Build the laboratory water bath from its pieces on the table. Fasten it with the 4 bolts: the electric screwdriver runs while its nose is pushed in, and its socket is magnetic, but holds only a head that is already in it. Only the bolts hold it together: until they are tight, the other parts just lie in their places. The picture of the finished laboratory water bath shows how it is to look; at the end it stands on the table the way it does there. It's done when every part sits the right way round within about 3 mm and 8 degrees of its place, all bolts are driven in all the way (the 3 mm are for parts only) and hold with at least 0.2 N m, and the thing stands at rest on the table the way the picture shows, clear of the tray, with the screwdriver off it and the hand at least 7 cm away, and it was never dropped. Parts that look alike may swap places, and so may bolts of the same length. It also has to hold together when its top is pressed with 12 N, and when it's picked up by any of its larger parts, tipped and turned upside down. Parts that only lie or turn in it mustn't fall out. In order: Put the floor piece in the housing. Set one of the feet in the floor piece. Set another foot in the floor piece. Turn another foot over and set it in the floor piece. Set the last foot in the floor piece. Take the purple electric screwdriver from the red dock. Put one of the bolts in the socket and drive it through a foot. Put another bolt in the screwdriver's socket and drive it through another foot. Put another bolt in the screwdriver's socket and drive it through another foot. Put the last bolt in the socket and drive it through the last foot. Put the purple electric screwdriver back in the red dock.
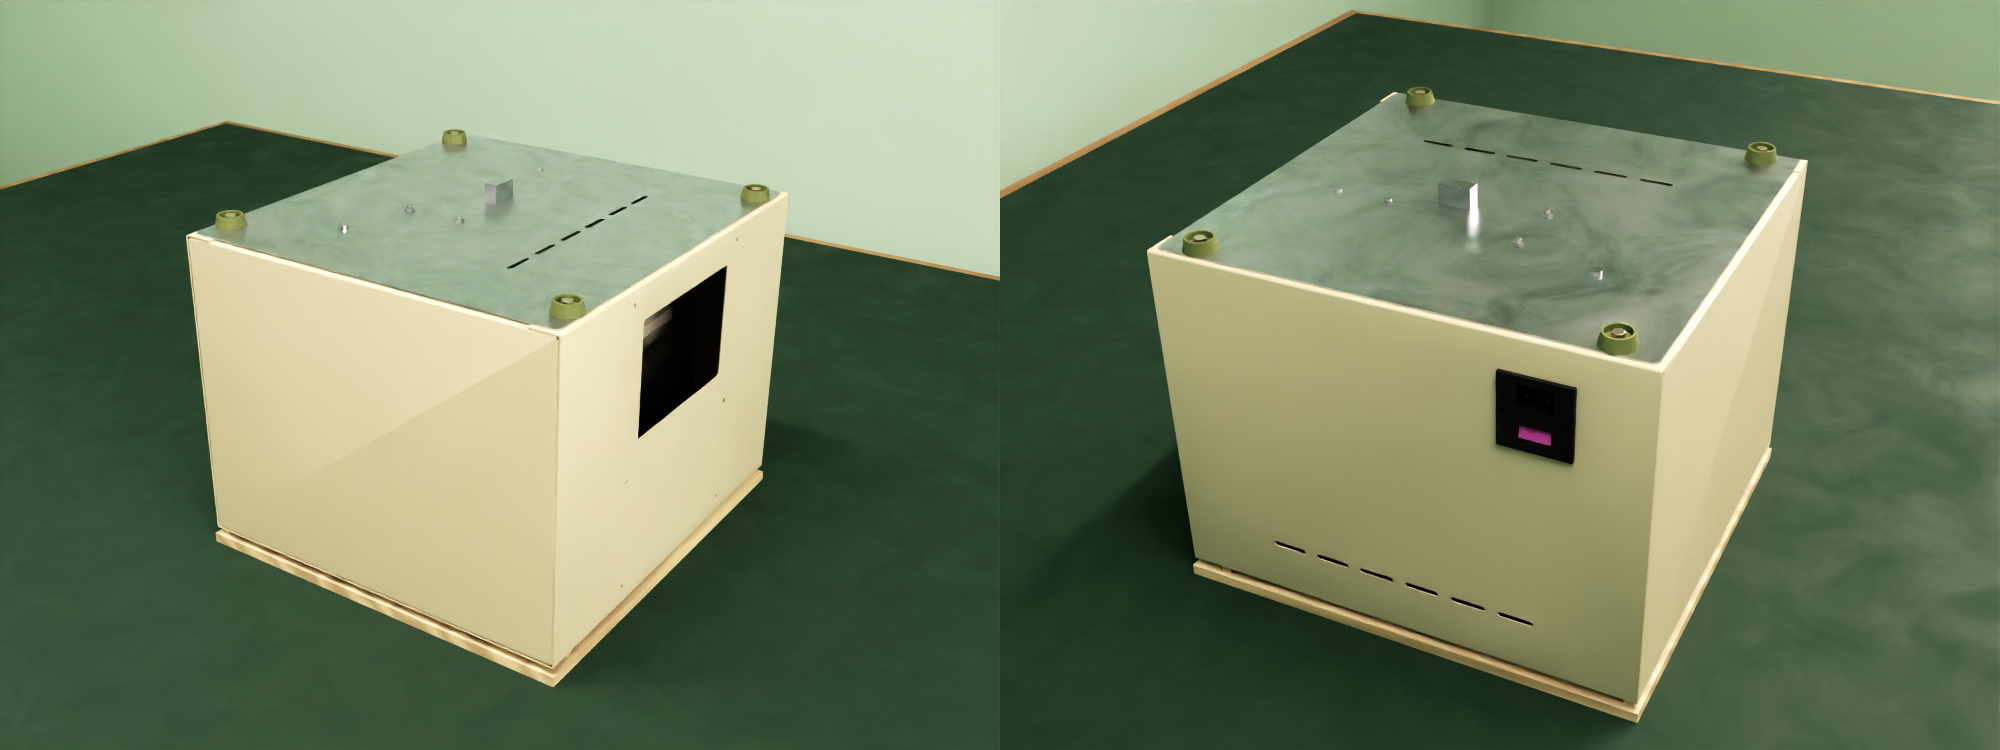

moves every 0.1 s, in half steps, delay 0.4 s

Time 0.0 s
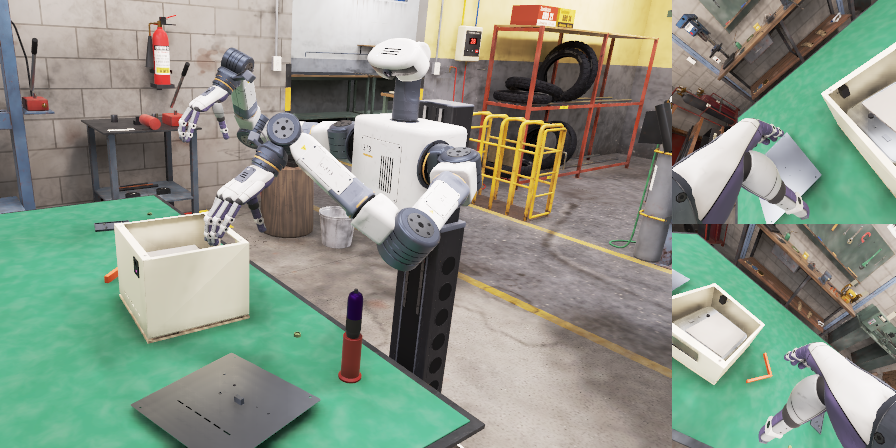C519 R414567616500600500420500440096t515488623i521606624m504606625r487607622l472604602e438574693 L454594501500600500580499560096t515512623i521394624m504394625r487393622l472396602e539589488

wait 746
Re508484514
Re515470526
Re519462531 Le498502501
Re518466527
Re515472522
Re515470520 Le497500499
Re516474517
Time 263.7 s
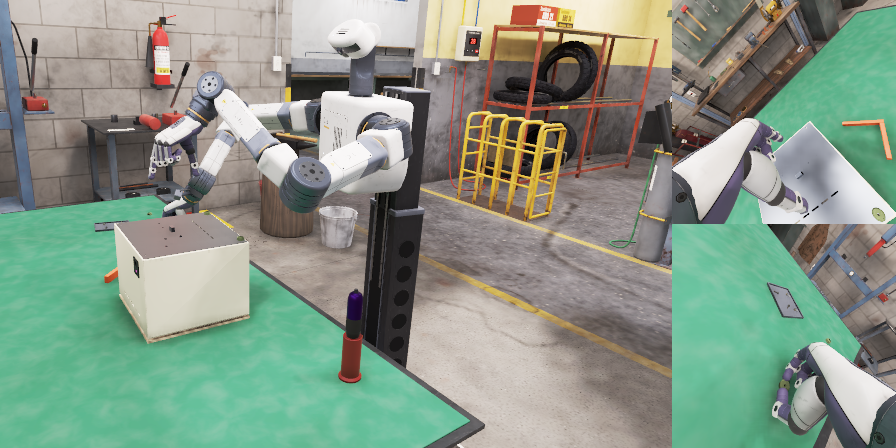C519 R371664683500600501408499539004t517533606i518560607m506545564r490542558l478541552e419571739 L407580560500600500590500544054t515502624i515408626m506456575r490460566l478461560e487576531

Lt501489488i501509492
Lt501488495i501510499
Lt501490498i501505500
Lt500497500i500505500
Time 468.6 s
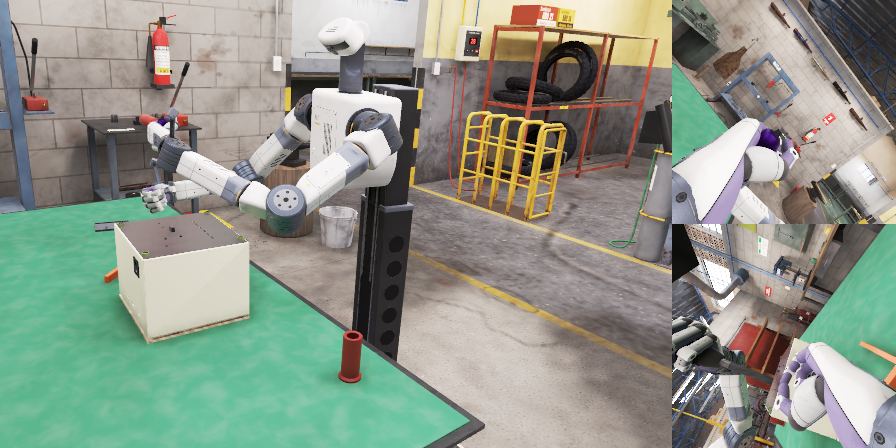C519 R386608616573470438437508423000t518540606i519552608m507543568r490541561l479540555e428621719 L389563633524491597597511477000t535437603i520463569m505464569r490468565l478470562e475599558

Rt500502499
hold
hold
Lm501491488
Li502492491r500489487
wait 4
Lm500491488
hold
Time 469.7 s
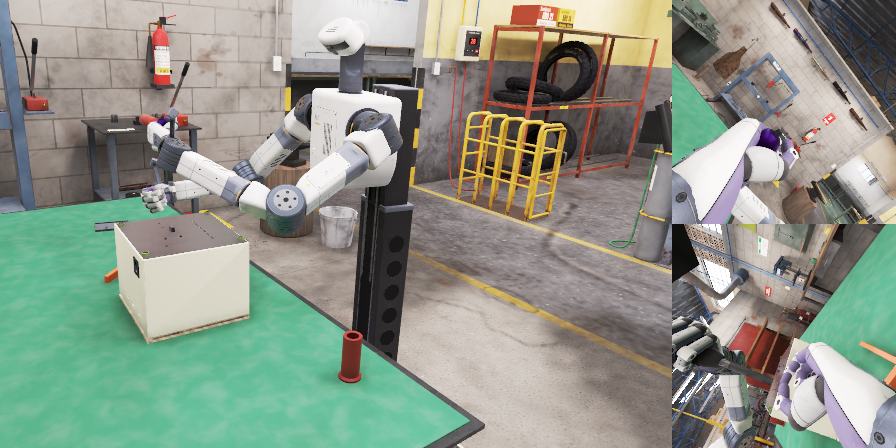C519 R386608616573470438437508423000t518540606i519552608m507543568r490541561l479540555e428621719 L389563633524491597597511477000t536437603i520463569m505464569r490468565l478470562e475599558

Lm499491488r499489486
Li501492490
hold
hold
hold
Lr498489487
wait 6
Li501491491
hold
Lr499489486
Rt500502498
Lm500491488
Li501492490
Rt500502499
hold
Lr500489487
hold
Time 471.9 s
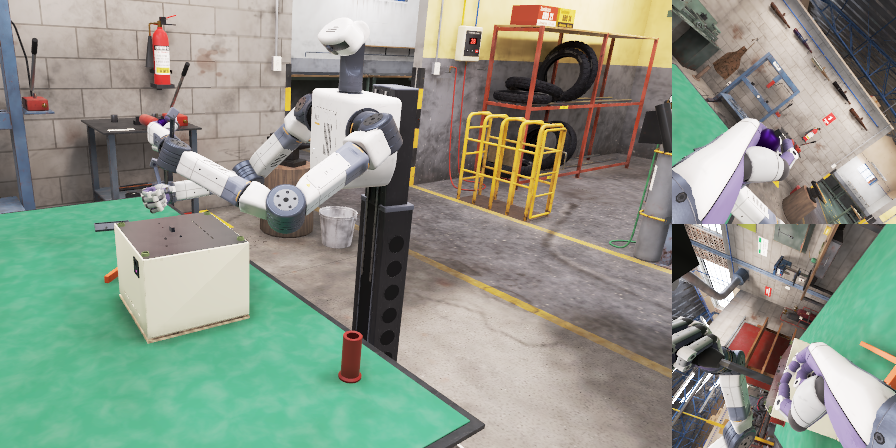C519 R386608616573470438437508423000t518540605i519552608m507543568r490541561l479540555e428621719 L389563633524491597597511477000t536437603i520463569m505464569r491468565l478470562e475599558

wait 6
Lm501491488r499489486
hold
Ll500489483
hold
hold
Lm500491488r498489487
hold
hold
Lm499491488
Ll499490484
hold
hold
hold
R498496501500496500500
R498492501500490500500 Lr499489487
R498490501500488500500e481482491
R500492500500490500500
R500494500
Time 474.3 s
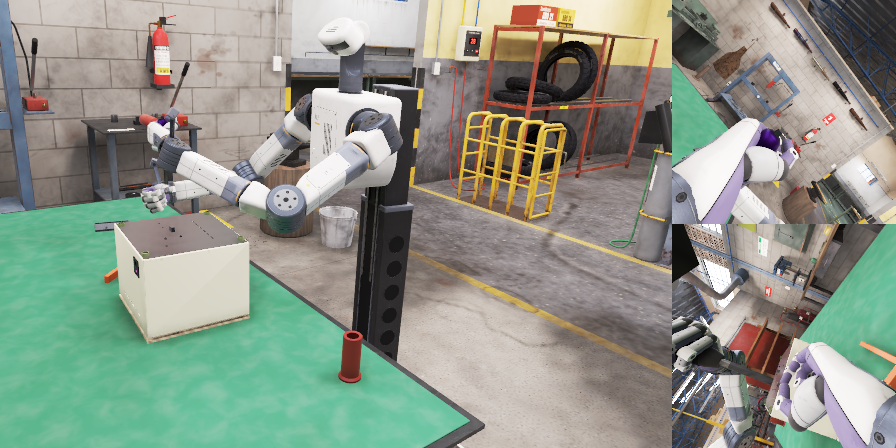C519 R386608616573470438437508422000t517540605i519552608m507543568r490541561l479540555e428621719 L389563633524491597597511477000t536437603i520463569m505464569r490468565l478470562e475599558

R502496499 Lm500491488
R500494500
R500494500501498502500 Lr500489487
R500496500501488502500
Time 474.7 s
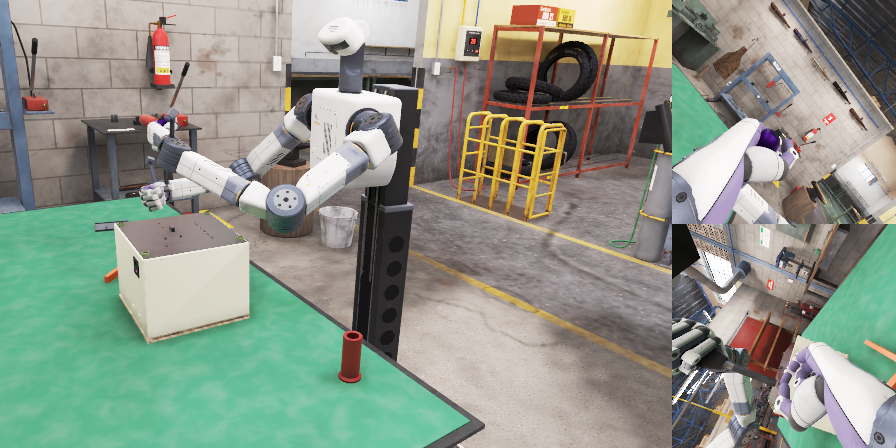C519 R386606616577470443443508418000t517540605i519552608m507543568r490541561l479540555e425618717 L389563633524491597597511477000t536437603i520463569m505464569r491468565l478470562e475599558

R499498498500478500500
R499500498500490500500
R500498500500510500500
R502498504500528500500
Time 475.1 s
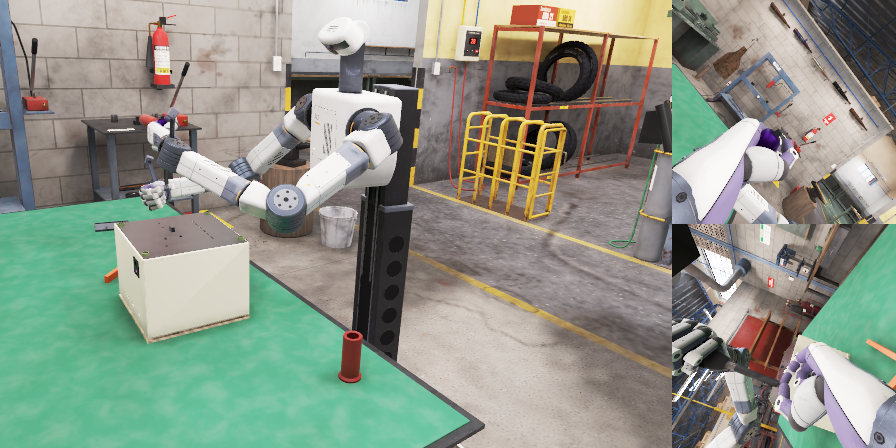C519 R386606616578471444444508418000t517540605i519552608m507543568r490541561l479540555e424617716 L389563633524491597597511477000t536437603i520463569m505464569r491468565l478470562e475599558

R502498506500530500500
R501498502500512500500
R499500498500490500500 Lm501491488r499489487
R498500496500486500500
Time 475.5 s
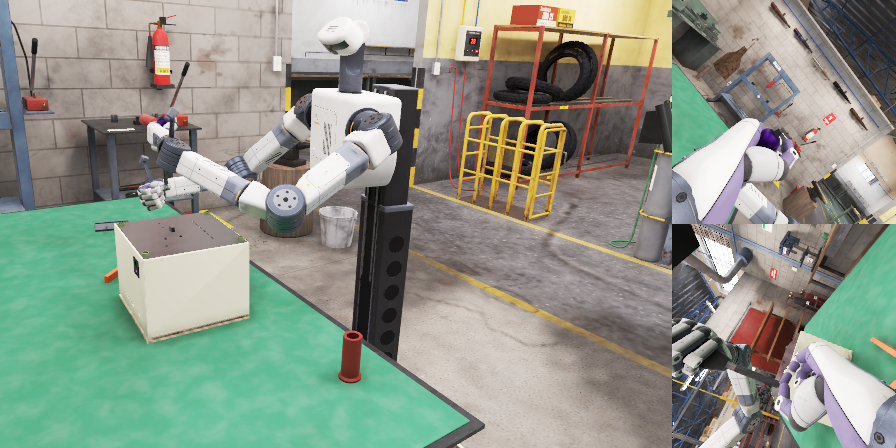C519 R386606616579470446446508417000t517540605i519552608m507543568r490541561l479540555e425618717 L388563633524491597597511477000t536437603i520463569m505464569r491468565l478470562e475599558

R499500498500492500500 L499500498
hold
hold
Rt501502499 Lm500491488
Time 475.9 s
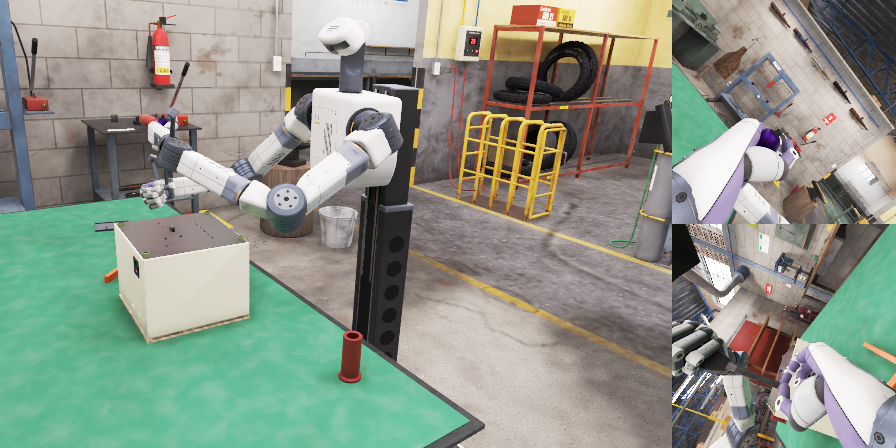C519 R385605616576470442442508419000t517540605i519552608m507543568r490541561l479540555e425618717 L389563633524491597597511477000t536437603i520463569m506464569r491468565l478470562e475599558

Lr498489486
R501502502
Lm499491488
R501504502
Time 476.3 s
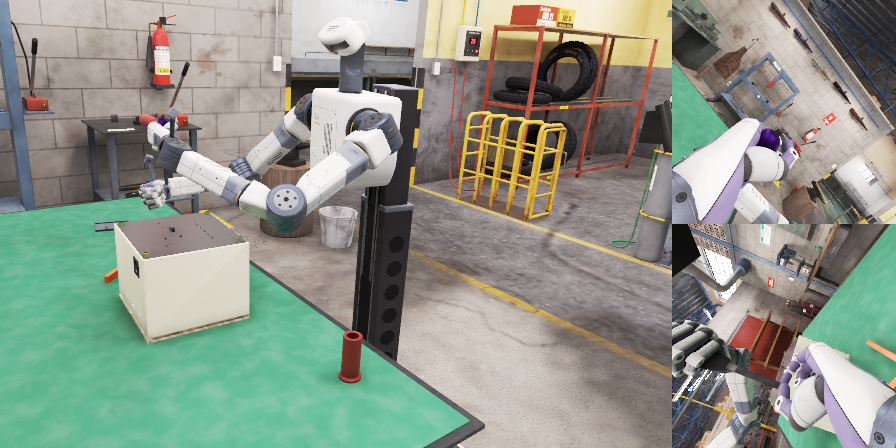C519 R385605616577470444443508418000t517540606i519552608m507543568r490541561l479540555e425618717 L389563633524491597597511477000t536437603i520463569m506464569r491468565l479470562e475599558

R500506500
R502510499
R504510498
R502510499
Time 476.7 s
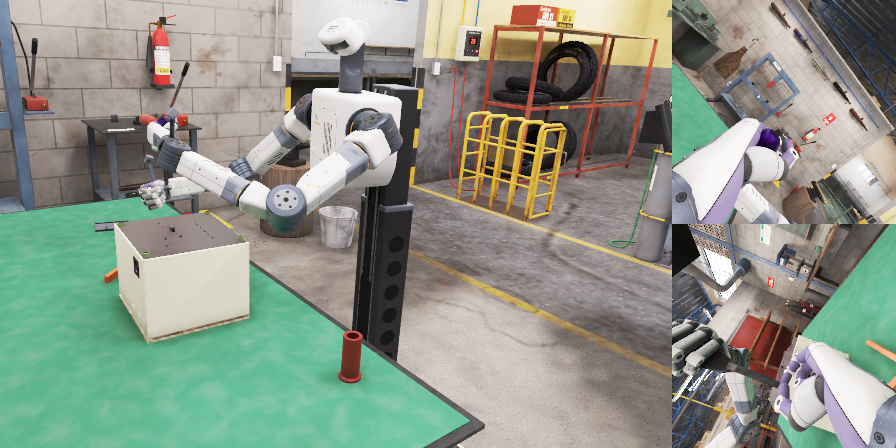C519 R386606617577470444443508418000t518540606i519552608m507543568r490541561l479540555e425618717 L389563633524491597597511477000t536437603i520463569m505464569r491468565l478470562e475599558

R500508500
Lr499489487
hold
hold
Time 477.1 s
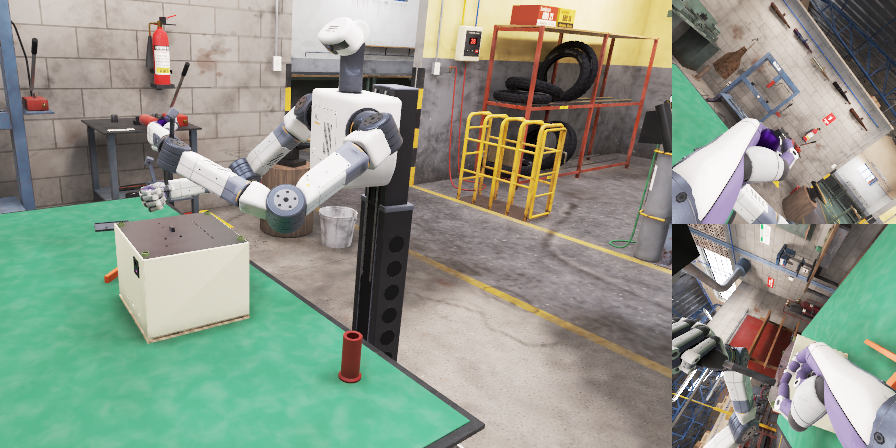C519 R386607616577470444443508418000t518540606i519552608m507543568r490541561l479540555e425619717 L389563633524491597597511477000t536437603i520463569m505464569r491468565l478470562e475599558

hold
Lm500491488
hold
hold
hold
hold
Lr500489487
hold
hold
hold
Lm501491488
hold
hold
Lr499489487
hold
Lm500491488
hold
hold
Lm499491488r498489487
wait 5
Ll500489483
hold
hold
Lr499489487
hold
hold
Lm500491488
Ll499490484
hold
hold
hold
hold
Lr500489487
hold
hold
Lm501491488
hold
hold
hold
Lr499489486
Lm500491488
hold
hold
Lr498489487
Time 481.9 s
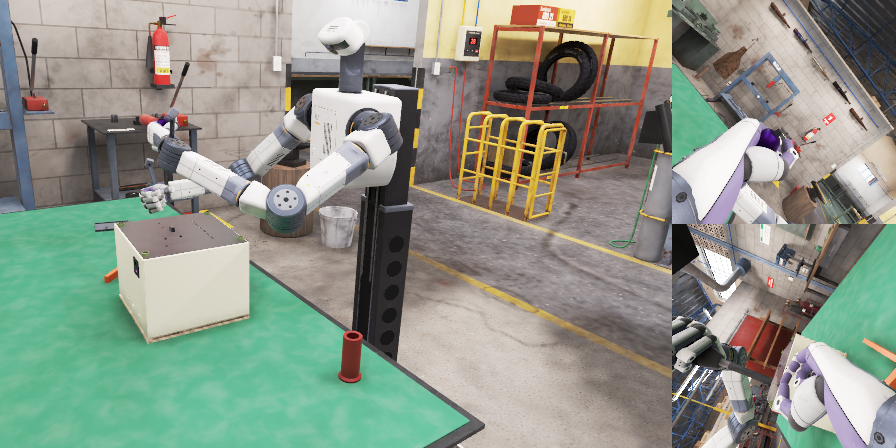C519 R386608616577470444443508418000t518540606i519552608m507543568r490541561l479540555e425619716 L389563633524491597597511477000t536437603i520463569m505464569r491468565l478470562e475599558

Lm499491488
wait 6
Lr499489487
Li502492490
hold
hold
R502498499500498500500
R504492498500496500500 Ll500489484
R506488498500494500500 Li501492490m500490488
R504486498500494500500
R502490499500494500500
R500492500
R500494500e494494502 Lr500489487
R500492500
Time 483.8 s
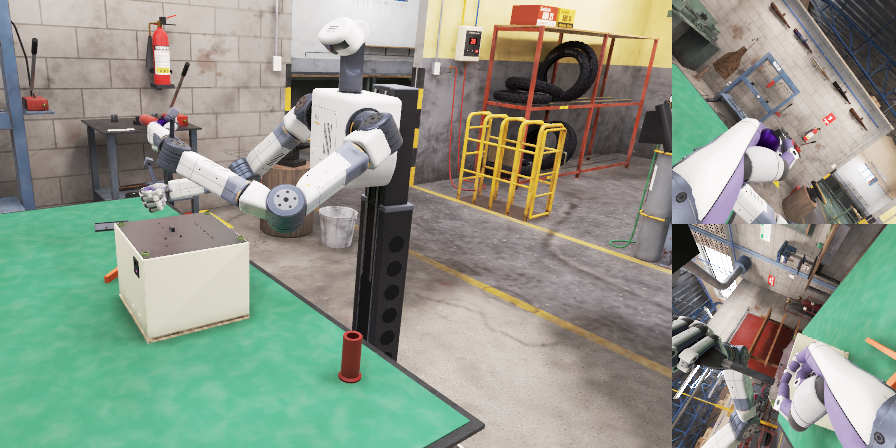C519 R386607616579470446445508417000t518540606i519552608m507543568r490541561l479540555e424618716 L389563633524491597597511477000t536437603i520463569m505464569r491468565l479470562e475599558

R500494500498494501500
R499494498498480501500
Lm500491488
R500496500500502500500
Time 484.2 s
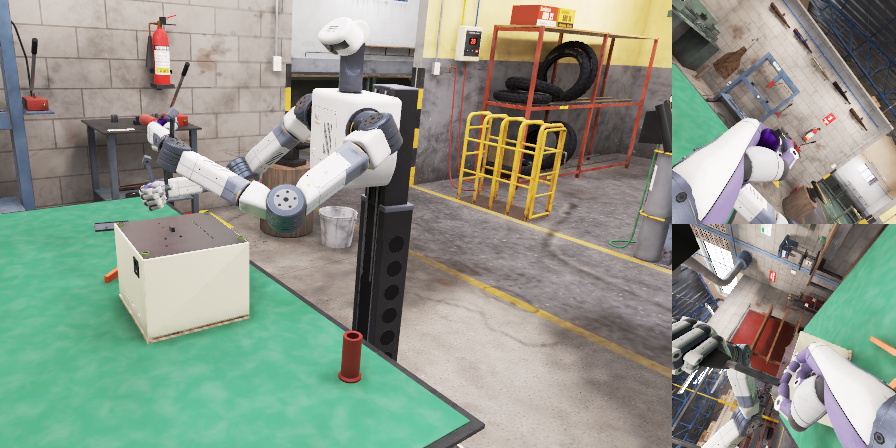C519 R386606616580470447447508415000t518540606i519552608m507543568r490541561l479540555e423617716 L389563633524491597597511477000t536437603i520463569m505464569r491468565l479470562e475599558

R503500503500522500500t500502499 Lr499489487l499490484
R504498505500532500500
hold
R502500499500498500500 Lr498489487
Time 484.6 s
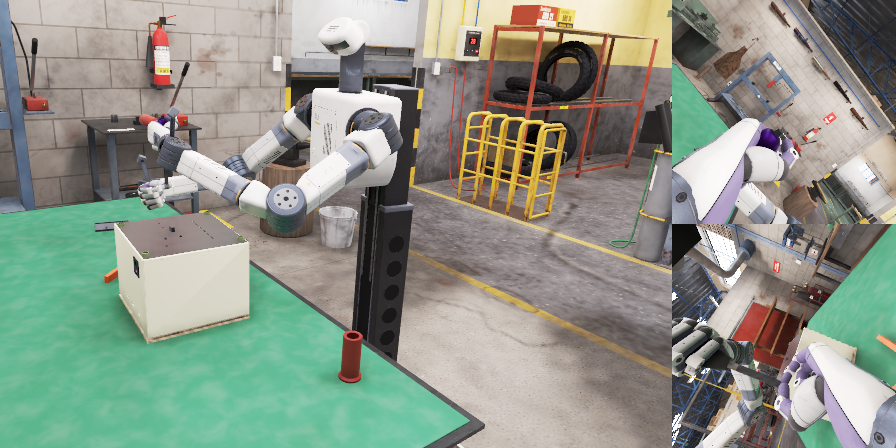C519 R386605616584470454454507411000t518540606i519552608m507543568r490541561l479540555e421615712 L388563633524492597597511477000t536437603i520463569m506464569r491468565l479470562e475598558

R498500496500486500500
hold
R502498499500496500500 Li501492490
hold
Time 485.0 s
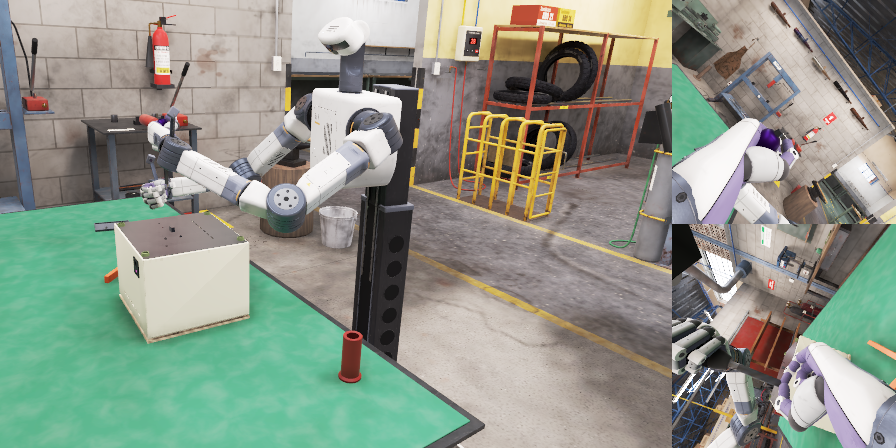C519 R386605616576470442442507419000t517540606i519552608m507543568r490541561l479540555e425619718 L389563633524492597597511477000t536437603i520463569m506464569r491468565l479470562e475598558

hold
R500500500
hold
R500502500
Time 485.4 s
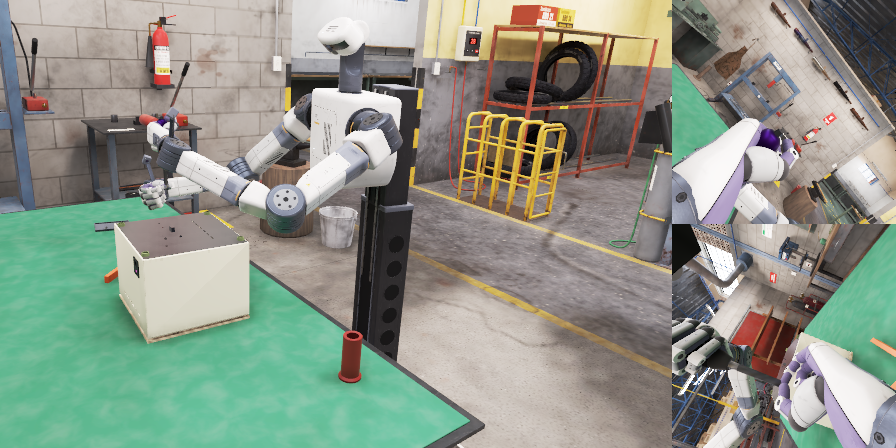C519 R386605616579470447447507416000t517540606i519552608m507543568r490541561l479540555e424618716 L388563633524491597597511477000t536437603i520463569m506464569r491468565l478470562e475598558

R500504500
R500506500
R500508500i501497498 Lr499489487
R500510500
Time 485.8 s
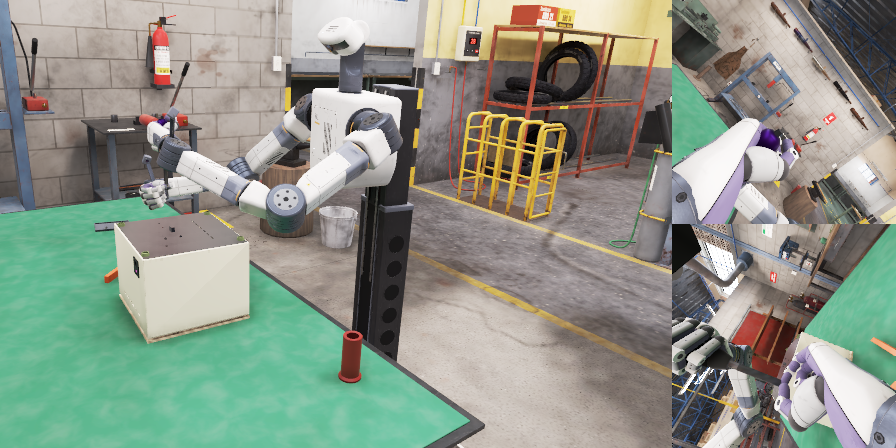C519 R386605616580470447447507416000t517540606i519552608m507543568r490541561l479540555e424618715 L389563633524491597597511477000t536437603i520463569m506464569r491468565l478470562e475598558

R500510500
R500510500
hold
hold
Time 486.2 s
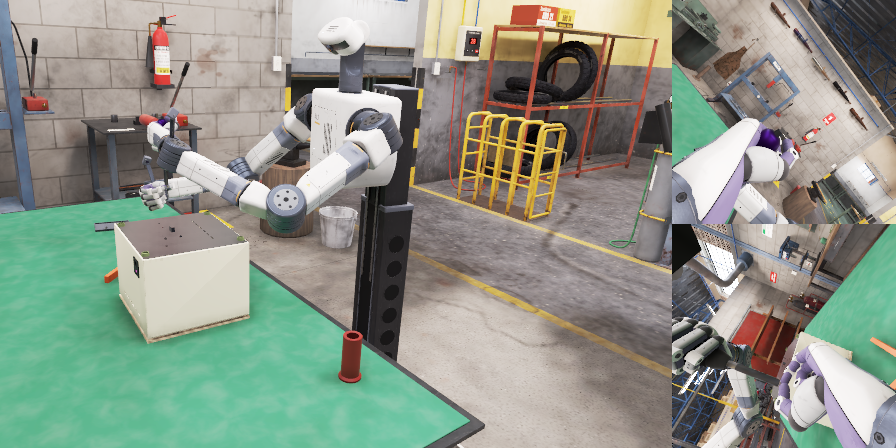C519 R386606616580470447447507416000t517540606i519552608m507543568r490541561l479540555e424618715 L389563633524491597597511477000t536437603i520463569m506464569r491468565l478470562e475599558

hold
hold
hold
hold
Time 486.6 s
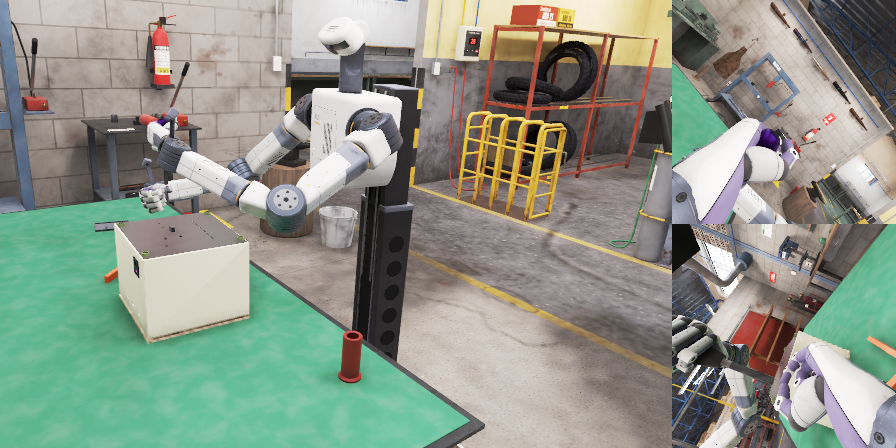C519 R386608616580470447447507416000t517540606i519552608m507543568r490541561l479540555e424618714 L389563633524491597597511477000t535437603i519463569m505464569r491468565l478470562e475599558

hold
hold
hold
Li500492490
Lr500489487
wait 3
Li501492490
Rt501502499
Lr499489487
hold
hold
Ri500497499
hold
hold
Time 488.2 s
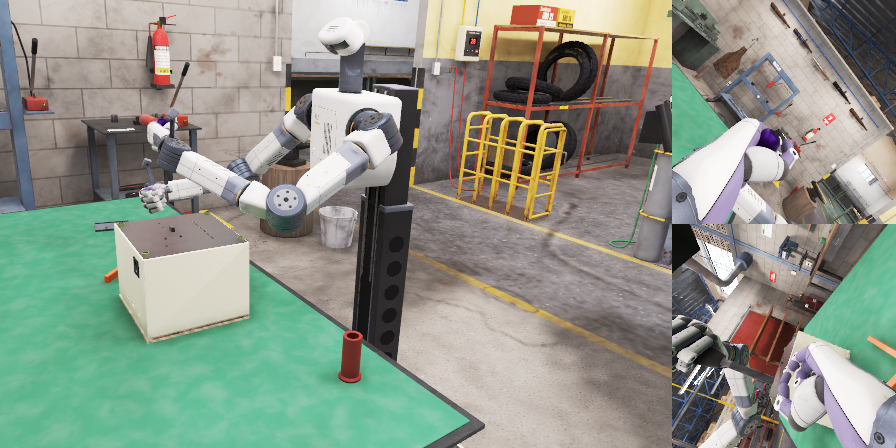C519 R386608616580470447447507416000t518540606i520552608m507543568r490541561l479540555e424618715 L389563633524491597597511477000t535437603i520463569m505464569r491468565l478470562e475599558

Li502492490r498489487
hold
hold
hold
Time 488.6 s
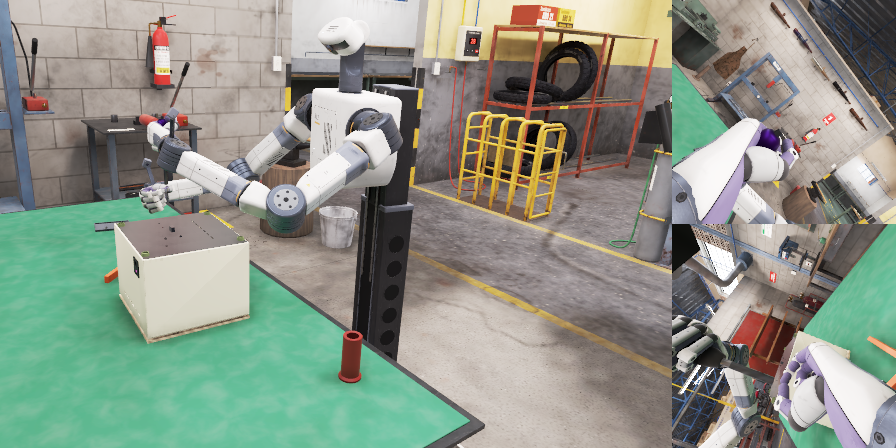C519 R386608616580470447447507416000t518540606i519552609m507543568r490541561l479540555e424618715 L389563633524491597597511477000t535437603i520463569m505464569r491468565l478470562e475599558

hold
hold
hold
hold
Lr499489487
hold
hold
Li501491491
hold
hold
hold
Li501492490
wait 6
Lr500489487
hold
hold
Ri501497498
Rt500502500
Lr499489487
hold
Rt500502499
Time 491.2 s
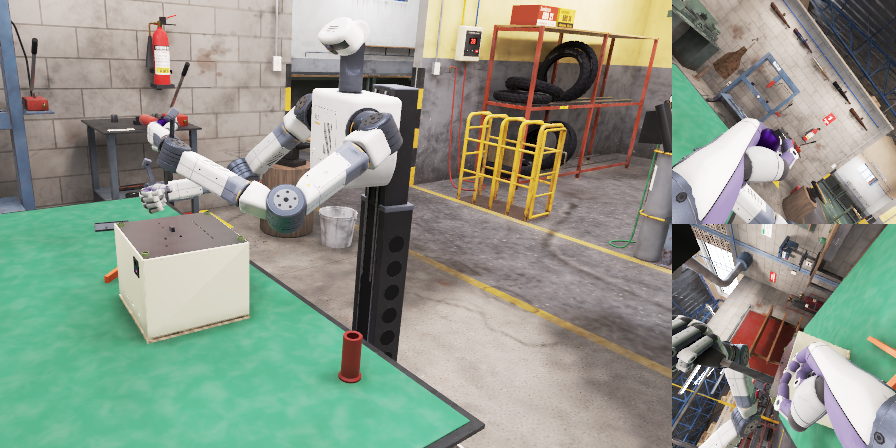C519 R386608616580470447447507416000t518540606i519552609m507543568r490541561l479540555e424618715 L389563633524491597597511477000t536437603i520463569m506464569r491468565l478470562e475599558

hold
hold
hold
Lr498489487
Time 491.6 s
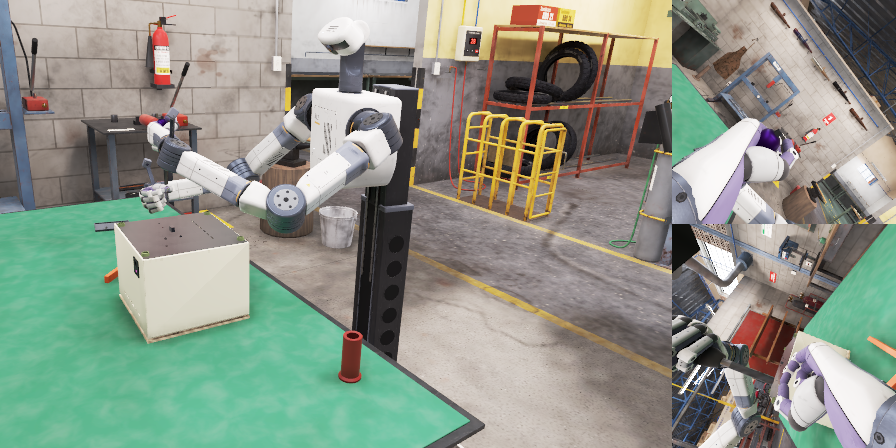C519 R386608616580470447447507416000t518539606i520552608m506543568r490541561l479540555e424618714 L389563633524491597597511477000t536437603i520463569m506464569r491468565l478470562e475599558

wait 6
Rt501502498
Lr499489487l500489484
hold
hold
hold
hold
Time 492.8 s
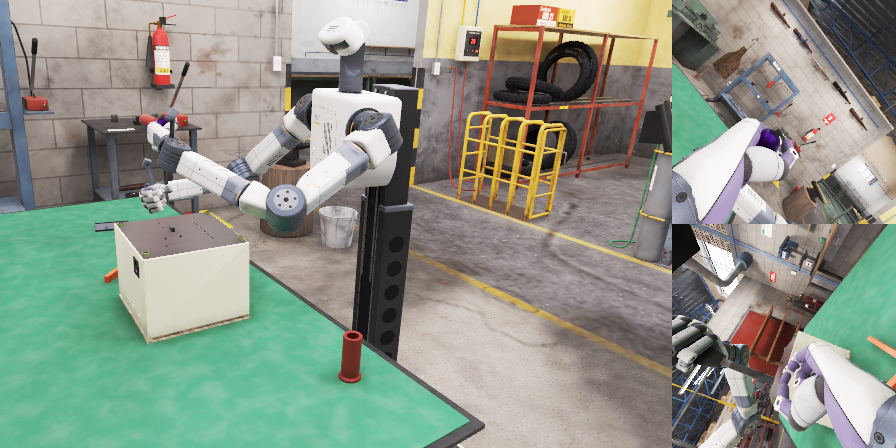C519 R386608616580470447447507416000t518539606i520552608m506543568r490541561l479540555e424618714 L389563633524491597597511477000t536437603i520463569m505464569r491468565l478470562e475599558

Ri500498499
hold
Ll499490484
hold
hold
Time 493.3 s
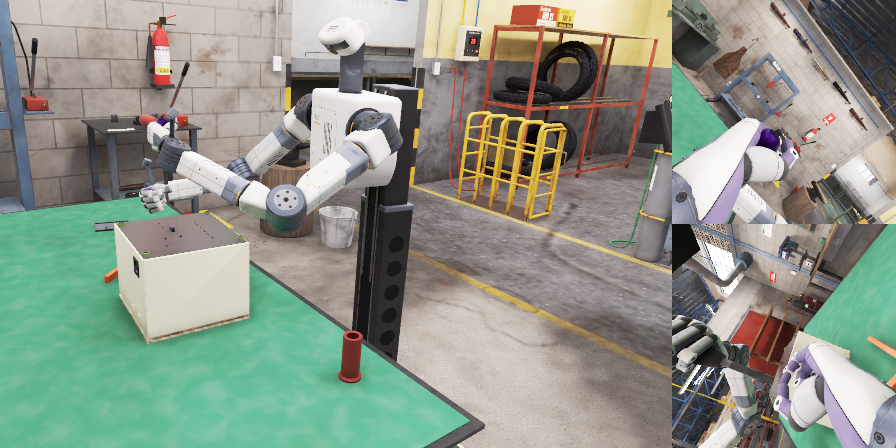C519 R386608616580470447447507416000t518539606i520552608m506543568r490541561l479540555e424618715 L389563633524491597597511477000t536437603i520463569m505464569r491468565l479470562e475599558

hold
hold
hold
hold
Lr500489487
hold
hold
hold
hold
Lr499489487
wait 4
Rt500502499
Lr498489487
hold
hold
hold
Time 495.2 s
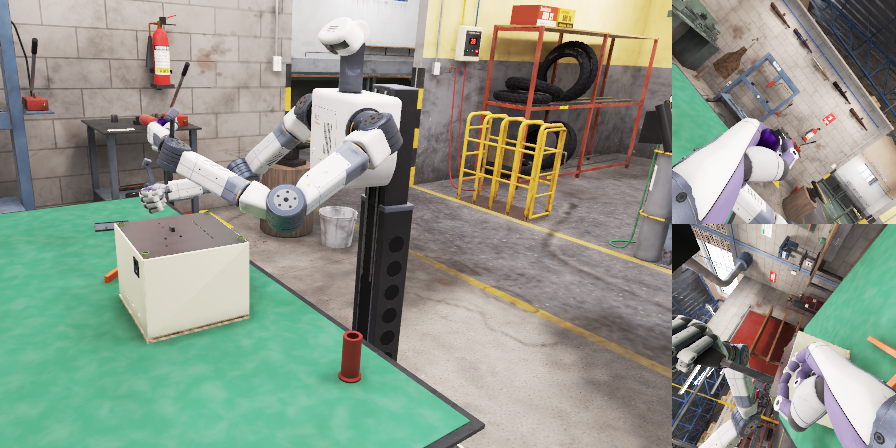C519 R386608616580470447447507416000t518539606i519552608m507543568r490541561l479540555e424618714 L389563633524491597597511477000t536437603i520463569m506464569r491468565l478470562e475599558

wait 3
Lr499489487
R500494500
R500490500e492492508
R499488503
R499492503
R501494502
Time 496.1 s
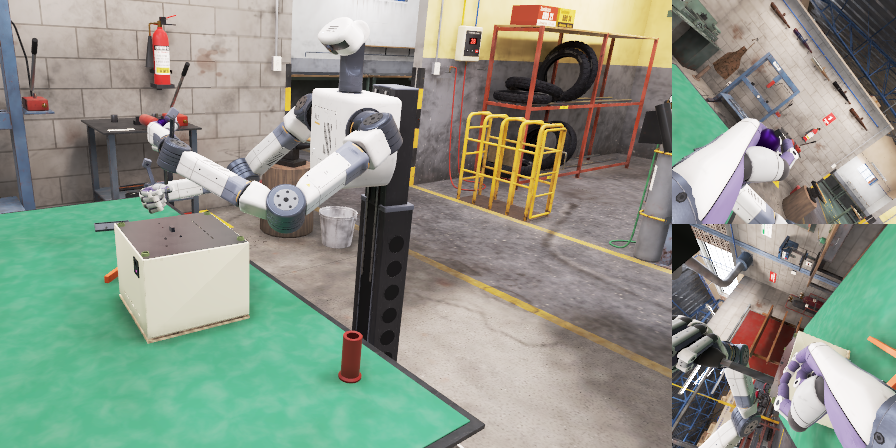C519 R386608616580470447447507416000t518539606i519552608m507543568r490541561l479540555e424618715 L389563633524491597597511477000t536437603i520463569m505464569r491468565l478470562e475599558

R503494501
R503494501
R500494500500494500500
R499496498500482500500
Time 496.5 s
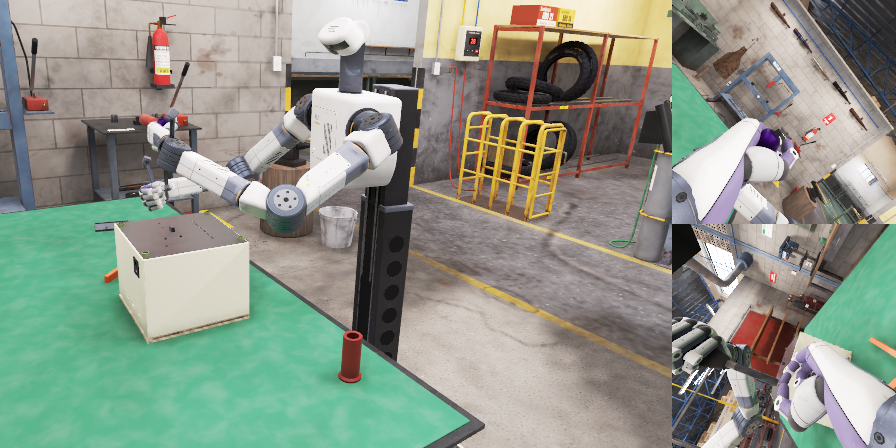C519 R386606616580470447447507416000t518539606i519552608m507543568r490541561l479540555e423617716 L389563633524491597597511477000t536437603i520463569m505464569r491468565l478470562e475599558

R498498496500480500500
R499500498500498500500
R501500502501520502500
R504500505501532502500
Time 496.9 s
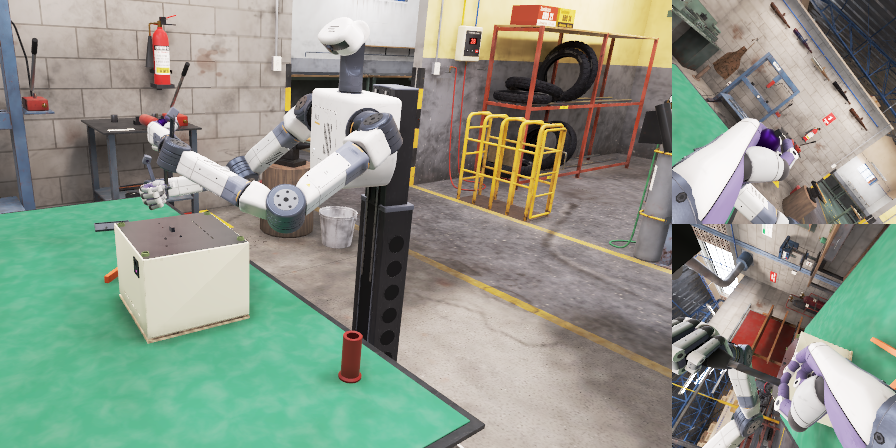C519 R386605617580470448448507415000t518539606i519552609m507543568r490541561l479540555e423617716 L389563633524491597597511477000t536437603i520463569m505464569r491468565l478470562e475599558

R502498506500526500500 Lr500489487
R501500502499502498500i500497498
R497500499500486500500
R499500498500486500500
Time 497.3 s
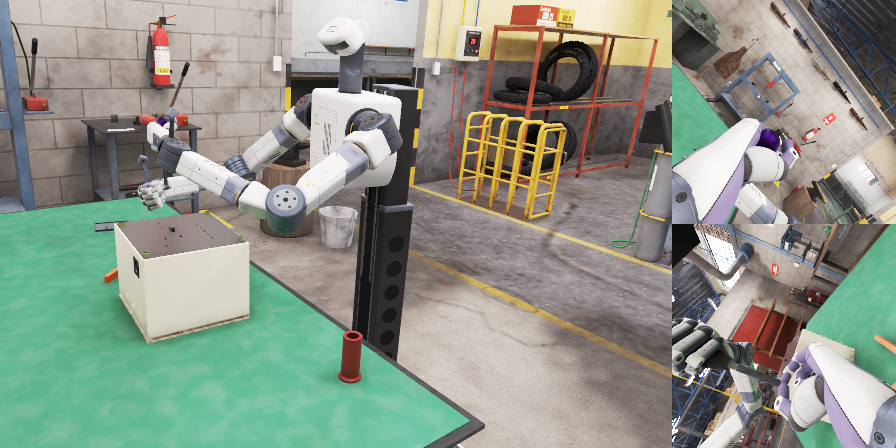C519 R386605616580471447447507415000t518539606i519552609m507543568r490541561l479540555e424618717 L389563633524491597597511477000t536437603i520463569m505464569r491468565l478470562e475599558

Lr499489487
hold
hold
hold
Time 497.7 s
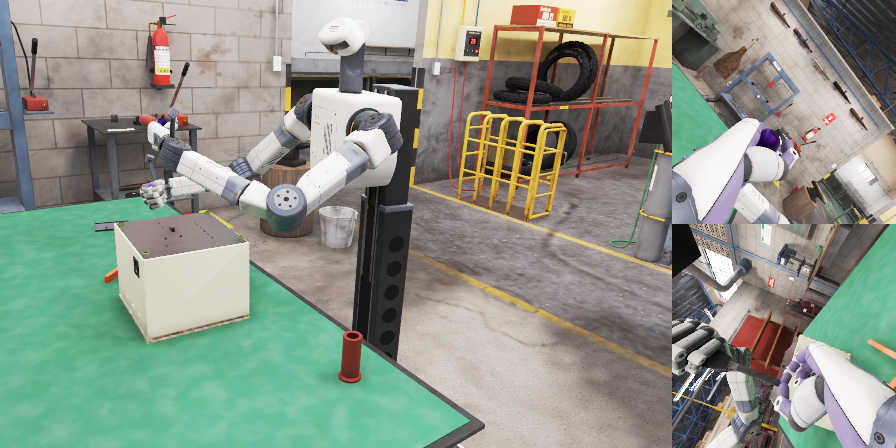C519 R386605617579470446446508416000t518539606i519552608m507543568r490541561l479540555e424617716 L389563633524491597597511477000t536437603i520463569m506464569r491468565l478470562e475599558

hold
R501502497
R502504499
R502506499 Lr498489487
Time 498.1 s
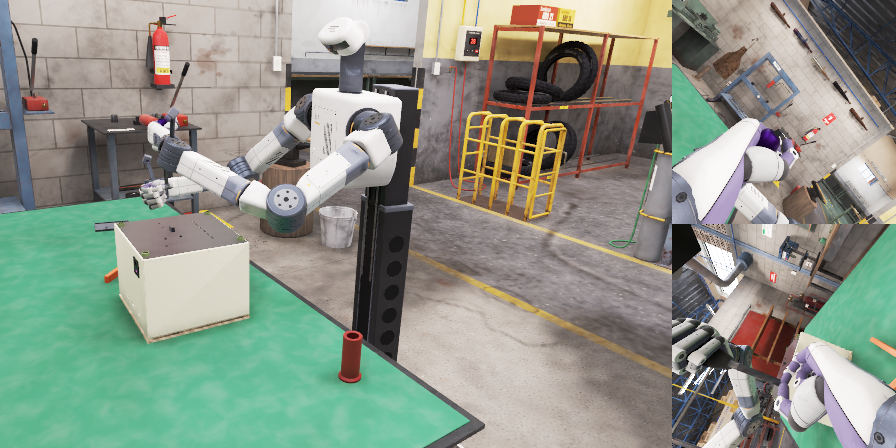C519 R386605617580470447447507416000t518539606i519552608m507543568r490541561l479540555e424617716 L389563633524491597597511477000t536437603i520463569m506464569r491468565l478470562e475599558

R500508500
R500508500
R500508500 Ll500489484
R502508499
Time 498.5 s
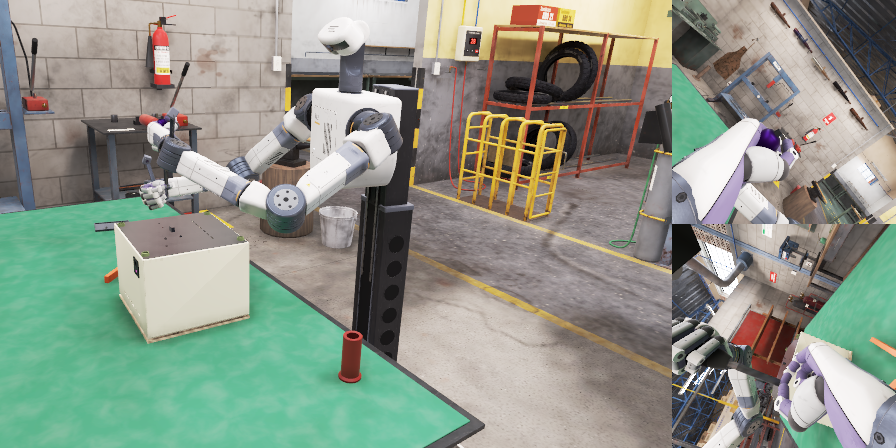C519 R386606617580470447447507416000t518539606i519552608m507543568r490541561l479540555e424617716 L389563633524491597597511477000t536437603i520463569m506464569r491468565l478470562e475599558

R502506499
hold
R501502502 Lr499489487
hold
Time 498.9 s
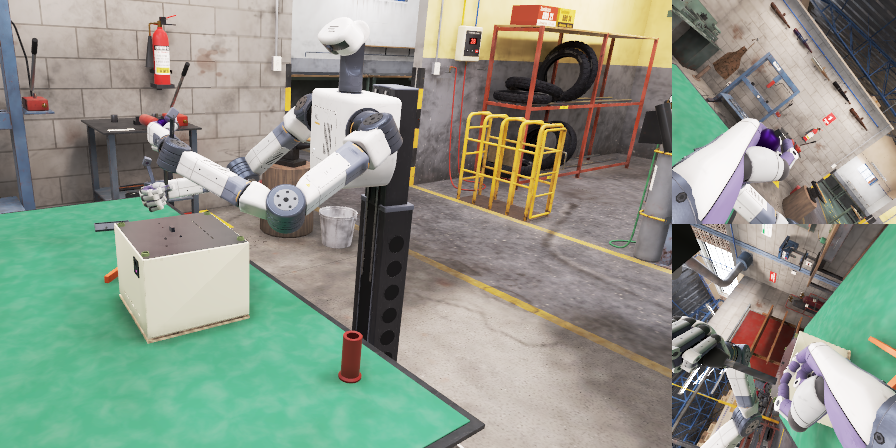C519 R386607616580470447447507416000t518539606i519552608m507543568r490541561l479540555e424618715 L389563633524491597597511477000t536437603i520463569m505464569r491468565l479470562e475599558

hold
Ll499490484
hold
Lm499490488
